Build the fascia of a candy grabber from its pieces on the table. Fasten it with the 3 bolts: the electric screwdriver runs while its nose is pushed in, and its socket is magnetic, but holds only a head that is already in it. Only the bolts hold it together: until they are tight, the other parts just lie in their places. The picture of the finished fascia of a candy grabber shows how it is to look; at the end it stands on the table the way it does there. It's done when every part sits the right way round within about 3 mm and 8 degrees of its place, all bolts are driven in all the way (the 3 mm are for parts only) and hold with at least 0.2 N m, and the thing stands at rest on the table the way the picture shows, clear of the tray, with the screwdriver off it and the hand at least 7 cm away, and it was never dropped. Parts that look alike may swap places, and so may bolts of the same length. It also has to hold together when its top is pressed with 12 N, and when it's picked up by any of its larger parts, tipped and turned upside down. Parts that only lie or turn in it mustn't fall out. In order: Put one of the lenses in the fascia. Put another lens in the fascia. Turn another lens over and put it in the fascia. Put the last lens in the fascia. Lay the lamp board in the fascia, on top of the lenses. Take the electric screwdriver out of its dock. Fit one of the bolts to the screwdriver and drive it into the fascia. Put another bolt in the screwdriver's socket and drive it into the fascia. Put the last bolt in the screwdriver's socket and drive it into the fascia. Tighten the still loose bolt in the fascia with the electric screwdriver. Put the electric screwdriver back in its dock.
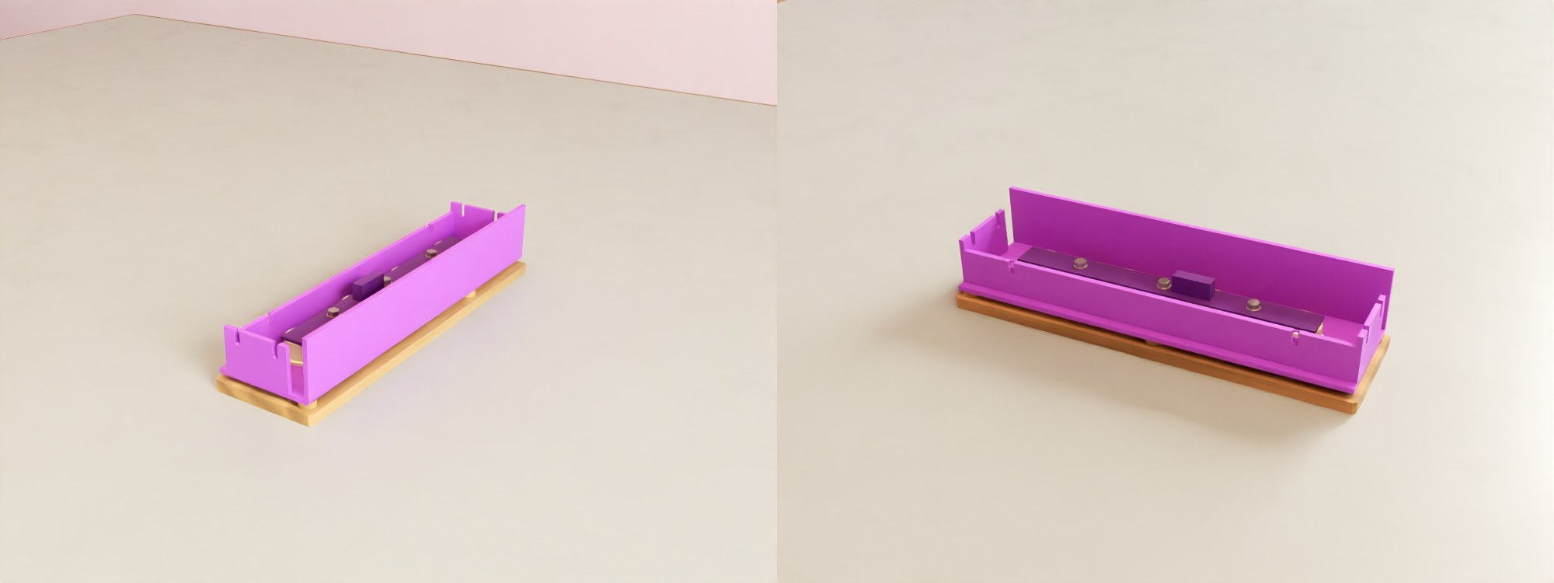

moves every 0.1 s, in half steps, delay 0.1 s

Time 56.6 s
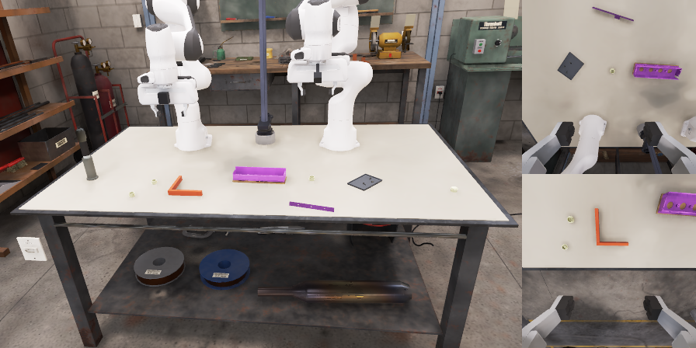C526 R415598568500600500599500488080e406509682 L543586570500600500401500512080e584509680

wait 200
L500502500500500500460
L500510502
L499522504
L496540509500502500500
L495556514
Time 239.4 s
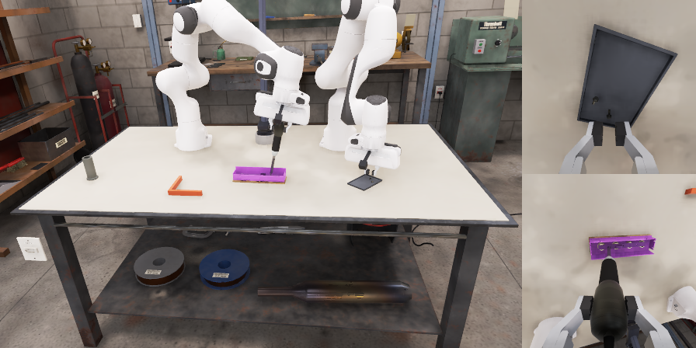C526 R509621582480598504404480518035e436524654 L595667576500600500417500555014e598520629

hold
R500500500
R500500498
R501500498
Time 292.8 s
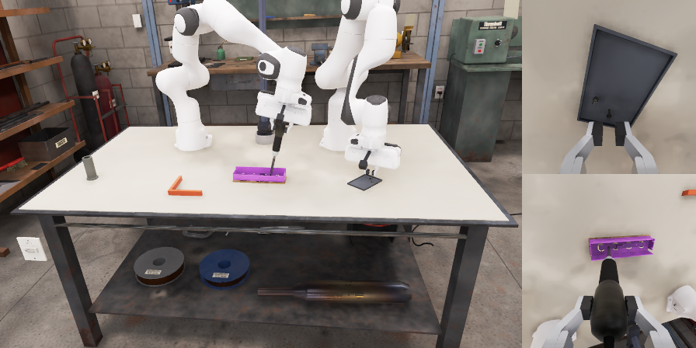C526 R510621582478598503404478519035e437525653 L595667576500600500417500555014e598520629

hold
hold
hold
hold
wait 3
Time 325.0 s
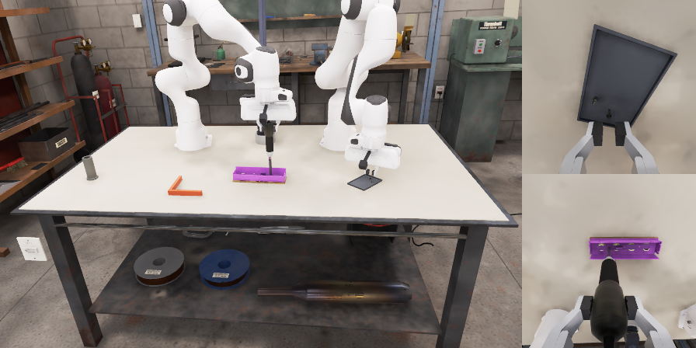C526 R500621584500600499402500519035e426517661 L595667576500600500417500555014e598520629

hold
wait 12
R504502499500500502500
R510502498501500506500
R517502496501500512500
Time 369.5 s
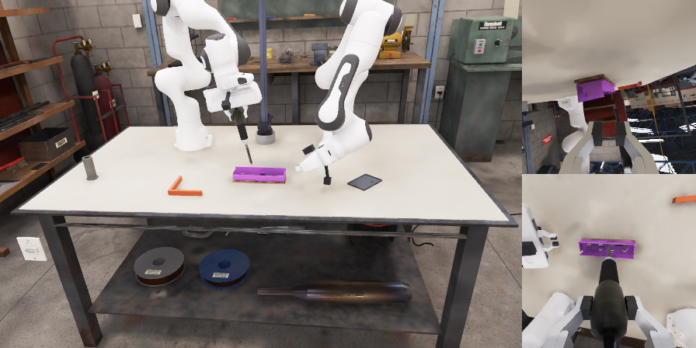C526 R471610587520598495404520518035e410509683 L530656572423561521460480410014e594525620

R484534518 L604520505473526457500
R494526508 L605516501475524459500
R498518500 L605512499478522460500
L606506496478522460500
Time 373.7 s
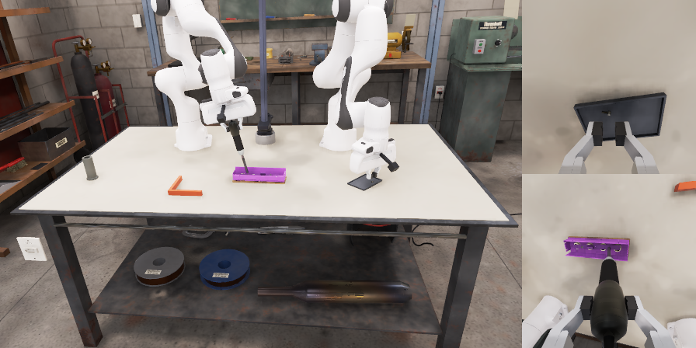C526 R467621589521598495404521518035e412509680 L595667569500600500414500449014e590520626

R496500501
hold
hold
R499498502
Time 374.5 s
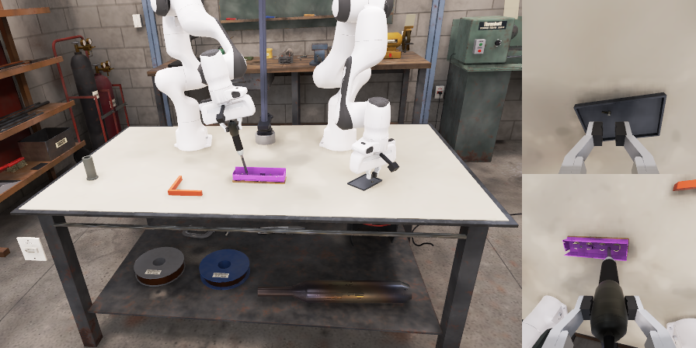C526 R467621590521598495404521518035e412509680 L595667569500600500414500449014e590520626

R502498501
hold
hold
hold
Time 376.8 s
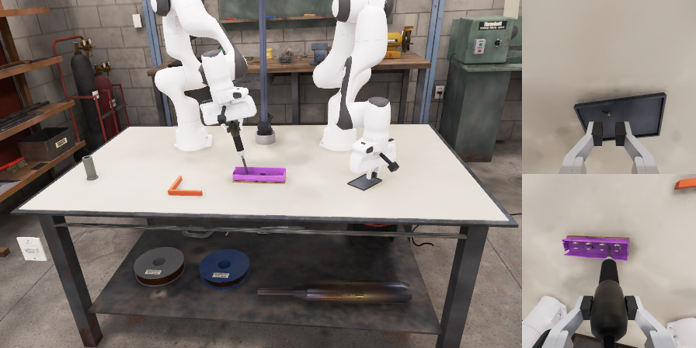C526 R468622590520598495404521518035e412509680 L595667569500600500414500449014e590520626

hold
R498500500
R498500500
hold
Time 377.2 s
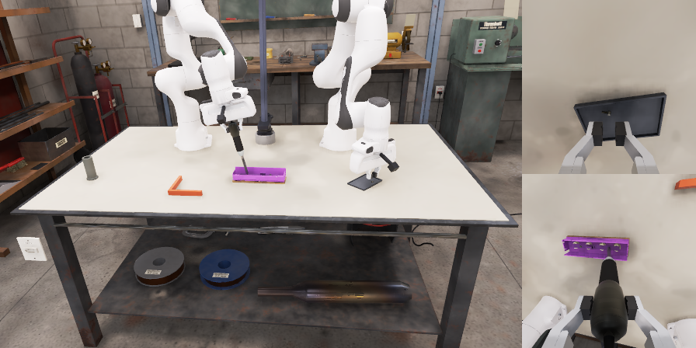C526 R467622590521598495404521518035e412509680 L595667569500600500414500449014e590520626

R500502500
hold
hold
hold
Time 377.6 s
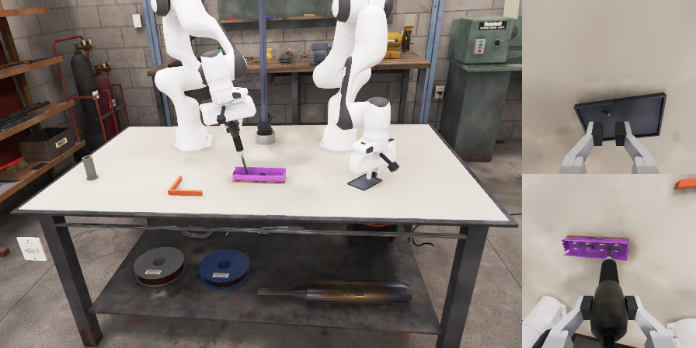C526 R467622590520598495404521518035e412509680 L595667569500600500414500449014e590520626

hold
hold
hold
hold
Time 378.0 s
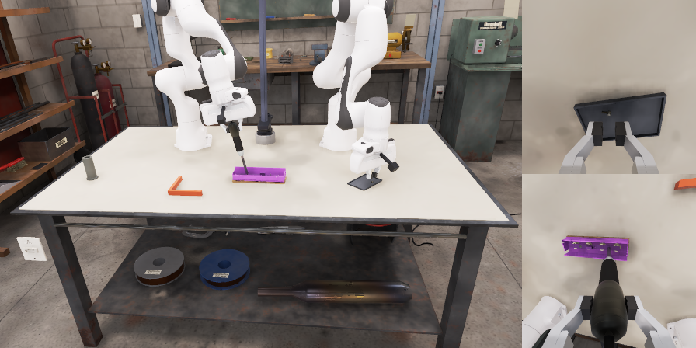C526 R467622590520598495404521518035e412509680 L595667569500600500414500449014e590520626

hold
hold
hold
hold
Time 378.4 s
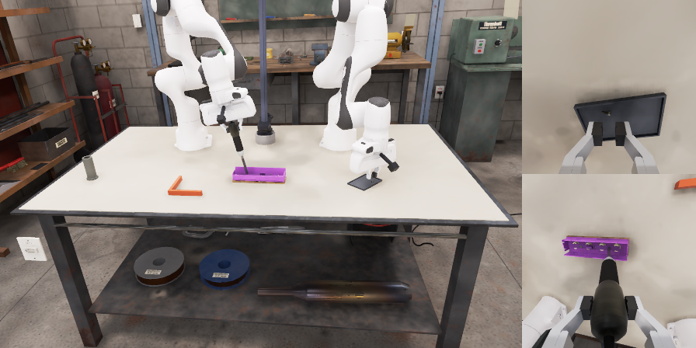C526 R467622590520598495404521518035e412509680 L595667569500600500414500449014e590520626

hold
hold
hold
hold
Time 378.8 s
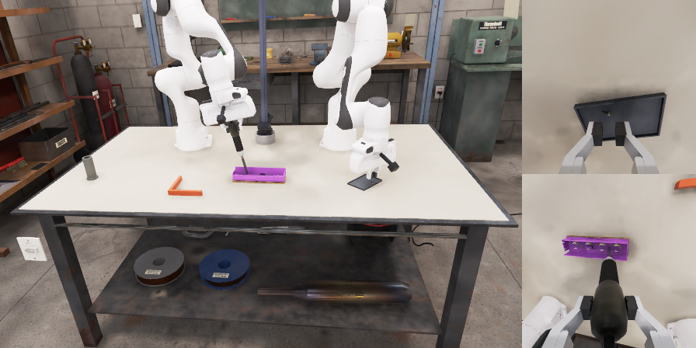C526 R467622590520598495404521518035e412509680 L595667569500600500414500449014e590520626

R502500501
R506500499501500504500
R514500497502500508500
R519498495502500510500
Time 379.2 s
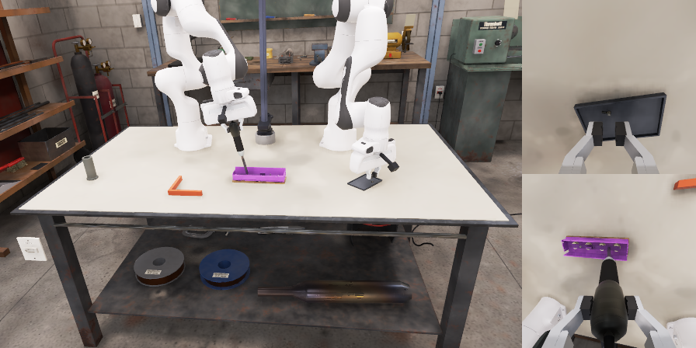C526 R469622590517598496403518518035e412509679 L595667569500600500414500449014e590520626

R524498496501500512500
R526498498501500514500
R526498498501500514500
R524500496501500512500
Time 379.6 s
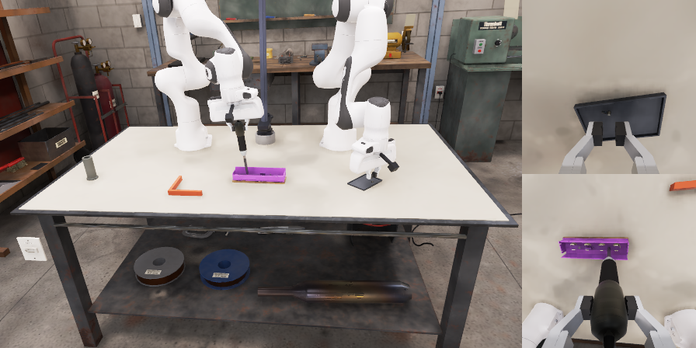C526 R474621589505600498402505519035e415510675 L595667569500600500414500449014e590520626

R519500495502500510500
R516500496502500508500
R510502498499498504500
hold
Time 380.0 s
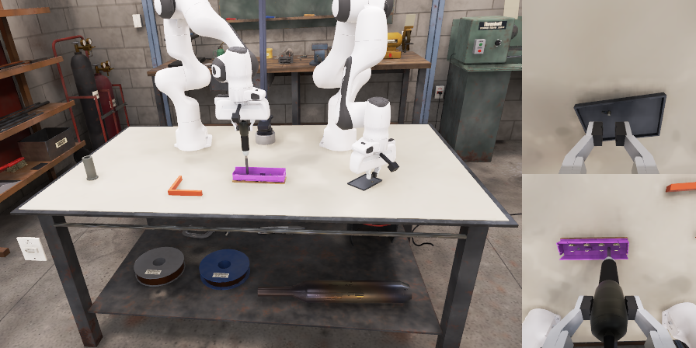C526 R477621588499600499402500519035e417511672 L595667569500600500414500449014e590520626

hold
R500500498
hold
hold
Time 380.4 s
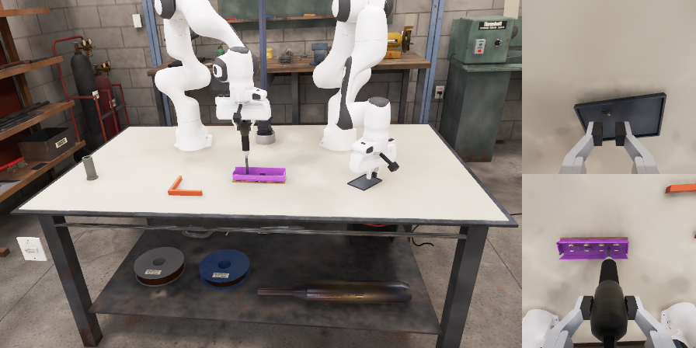C526 R477621588499600499402499518035e417511672 L595667569500600500414500449014e590520626

hold
hold
hold
hold
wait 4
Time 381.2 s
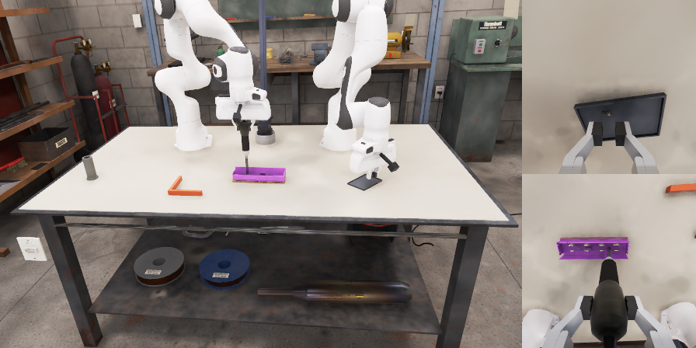C526 R477621588499600499402500518035e417511672 L595667569500600500414500449014e590520626

hold
hold
hold
hold
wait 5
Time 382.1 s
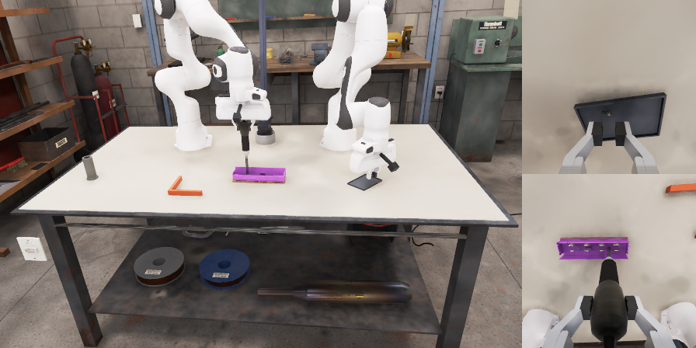C526 R477621588499600499402500518035e417511672 L595667569500600500414500449014e590520626

hold
hold
hold
hold
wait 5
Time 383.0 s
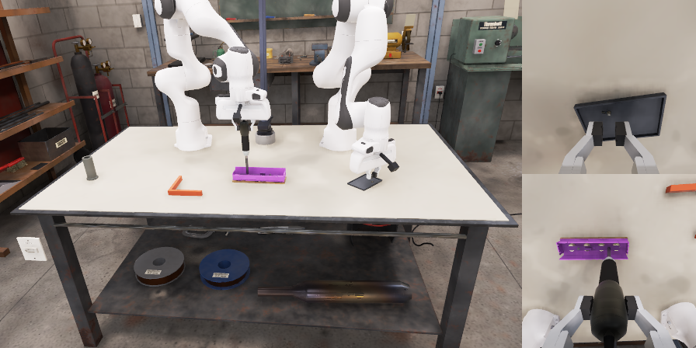C526 R477621588499600499402500518035e417511672 L595667569500600500414500449014e590520626

hold
hold
hold
hold
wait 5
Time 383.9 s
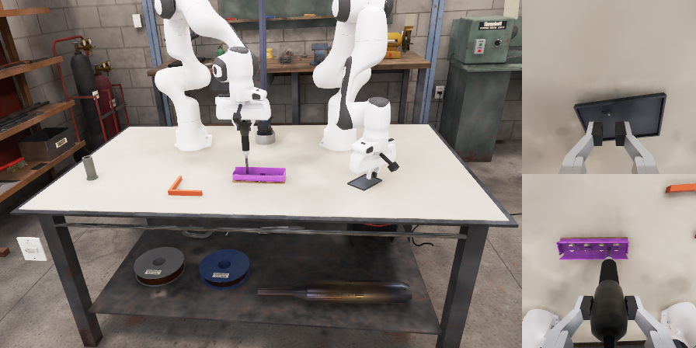C526 R477621588499600499402500518035e417511672 L595667569500600500414500449014e590520626

hold
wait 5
R502502500
hold
R500506500
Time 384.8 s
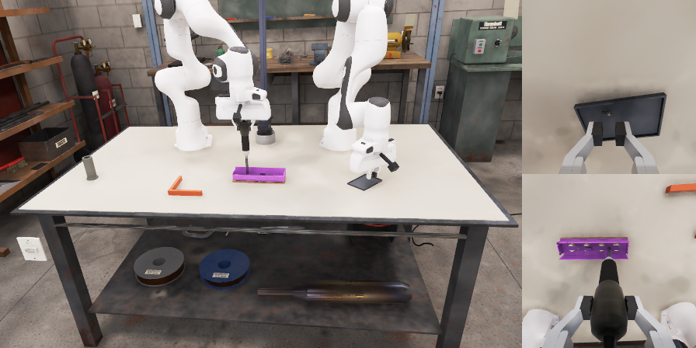C526 R477621588499600499402499518035e417511672 L595667569500600500414500449014e590520626

R500508500500500498500
R500508498
R500508500
R500510500
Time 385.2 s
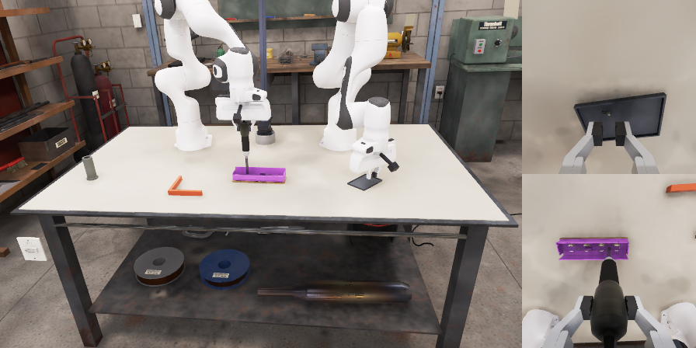C526 R477622588499600499402499518035e417511672 L595667569500600500414500449014e590520626

R500510500
R500510500
hold
R500510500
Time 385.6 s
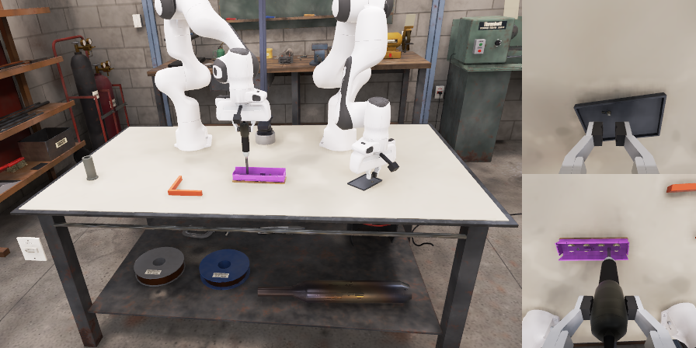C526 R477622588499600499402499518035e417511671 L595667569500600500414500449014e590520626

R500512502
R500514502
R500516502
hold
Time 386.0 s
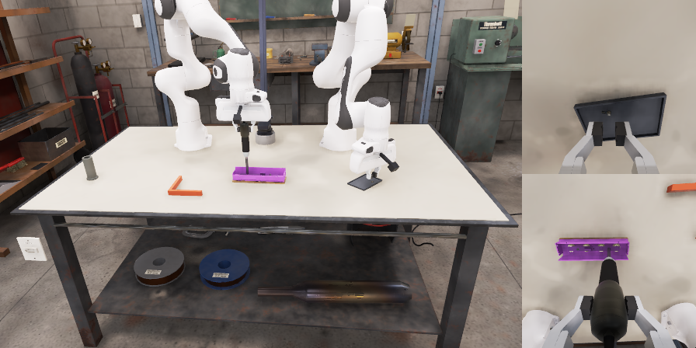C526 R477622588499600499402499518035e417511671 L595667569500600500414500449014e590520626

R498518500
R499520502
R499520502
hold
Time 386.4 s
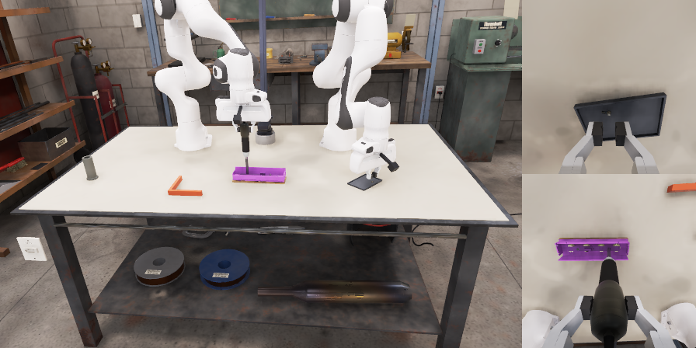C526 R477622588499600499402499518035e417512671 L595667569500600500414500449014e590520626

R499522502
hold
hold
hold
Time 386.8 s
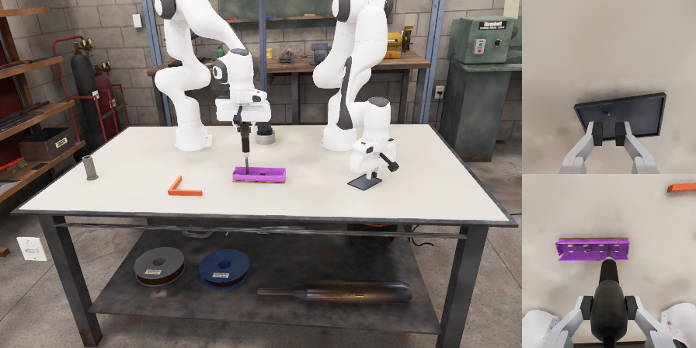C526 R477623588499600499402499518035e417512671 L595667569500600500414500449014e590520626

hold
hold
hold
hold
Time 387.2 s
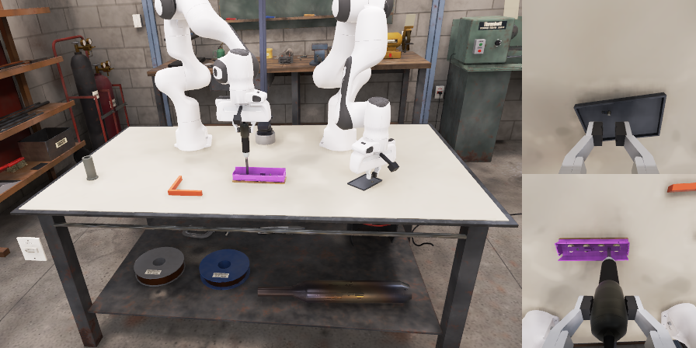C526 R477623588499600499402499518035e417512671 L595667569500600500414500449014e590520626

hold
hold
hold
R500518502
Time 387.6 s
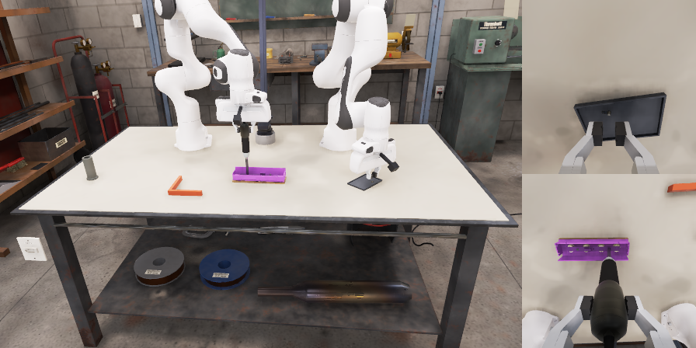C526 R477623588499600499402499518035e417512671 L595667569500600500414500449014e590520626

hold
hold
hold
hold
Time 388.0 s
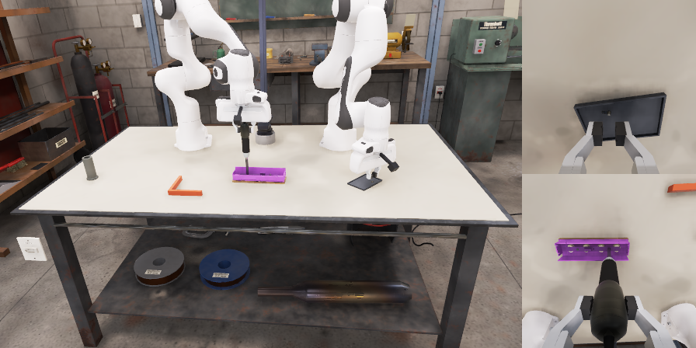C526 R477623588499600499401499517035e417512671 L595667569500600500414500449014e590520626

hold
hold
hold
hold
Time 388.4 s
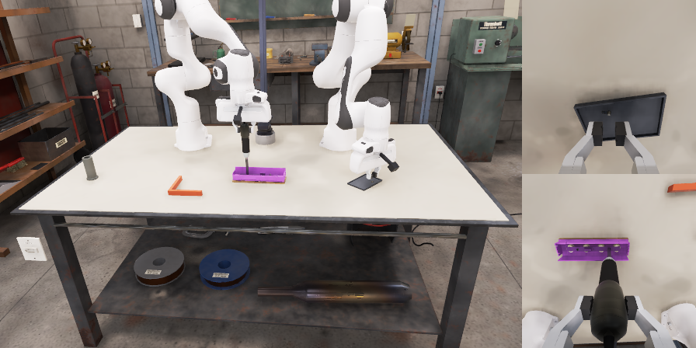C526 R477623588499600499402499518035e417512671 L595667569500600500414500449014e590520626

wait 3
R499516502
R498514500
R499510502
R499504502498502500500
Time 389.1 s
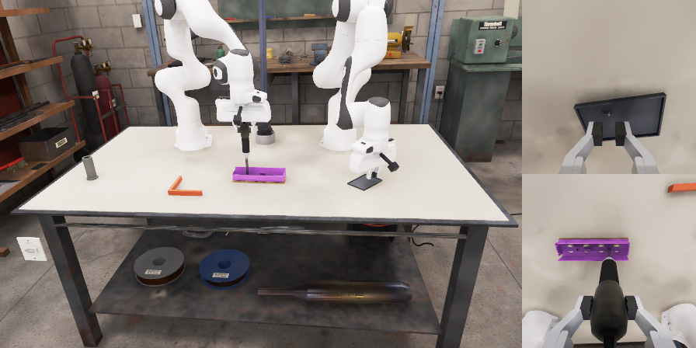C526 R477623588499600499402499518035e417512671 L595667569500600500414500449014e590520626

R506500500499502504500
R514498499500500508500
R524502496501500514500
R532504494503500520500
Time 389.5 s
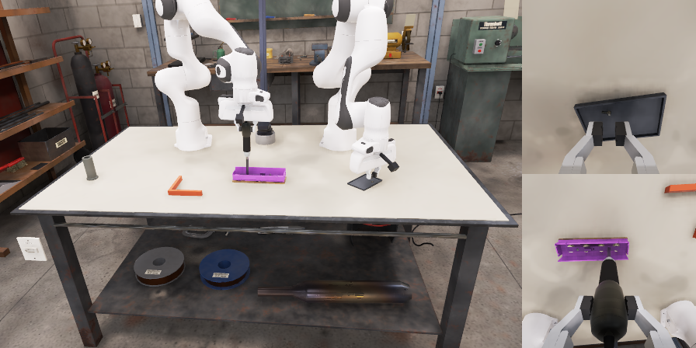C526 R481622587490600500402490519035e419512669 L595667569500600500414500449014e590520626

R538508495504500524500
R542510496504500524500
R544512495504500524500
R544514493504498524500
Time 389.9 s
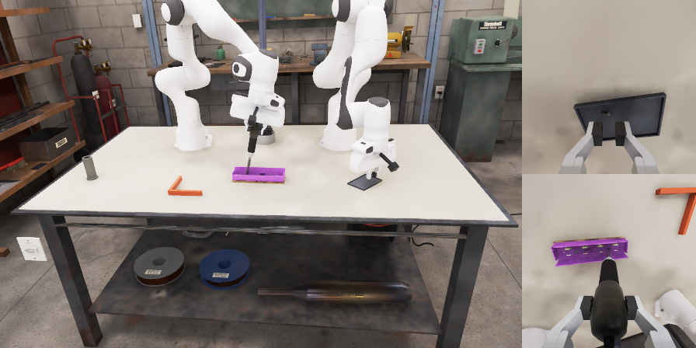C526 R488624586473596503406473519035e427518660 L595667569500600500414500449014e590520626

R544514493504498524500
R541514492505500521500e551540467
R533510494504500516500
R526506498501500512500
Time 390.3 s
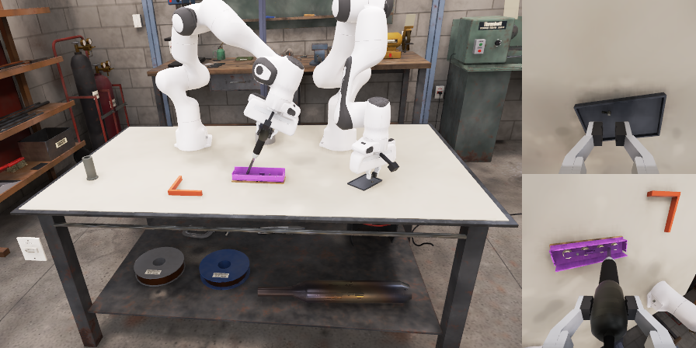C526 R497627585455589507412455517035e438527652 L595667569500600500414500449014e590520626

R516500498
R508494498500500502500 L500500500
R501490498
R501492498
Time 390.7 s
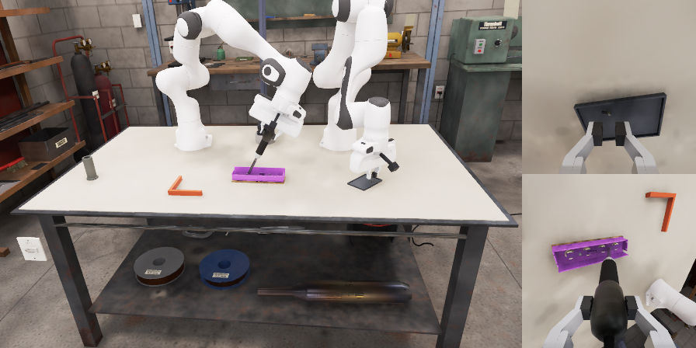C526 R499626584454588507413453517035e439528651 L595667569500600500414500449014e590520626

R500494500500500502500
R500496500
hold
hold
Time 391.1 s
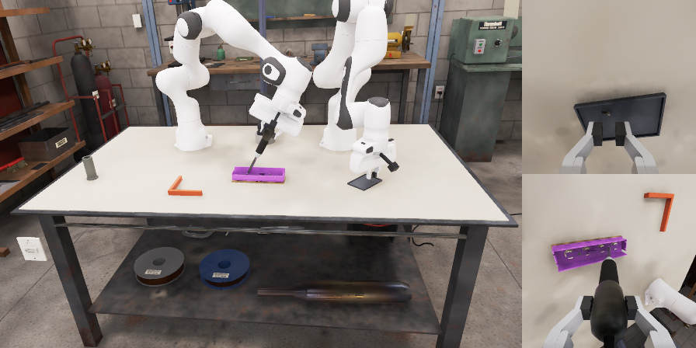C526 R499625584453588507413453517035e440528650 L595667569500600500414500449014e590520626

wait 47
R500494500
R500484502
R495470497500500492500
R487458489500500484500
R472446478499500469500
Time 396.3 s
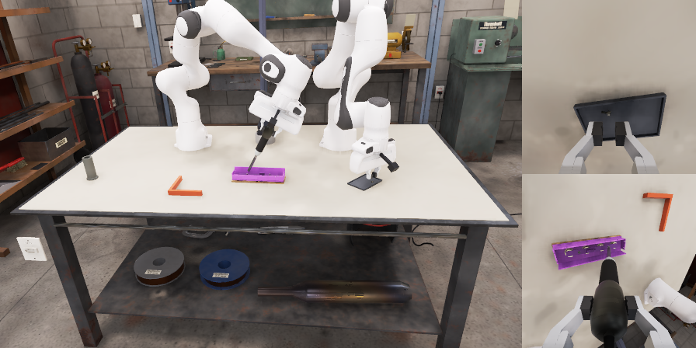C526 R498621584457590507412456517035e436525653 L595667569500600500414500449014e590520626

R460436473498502457500 L500500500
R450426465494502450500
R445422460493502446500
R448424457491502449500
